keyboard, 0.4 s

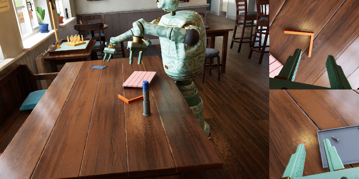R -303 612 2178, -36 69 -63, -91 -12 39, 34. L -22 412 1384, -20 98 -7, -86 -21 -47, 47. Base. Camera 683, -2 39 92, 100 6 0

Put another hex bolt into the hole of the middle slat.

R> a23 f1 w18 k4 e8 l5
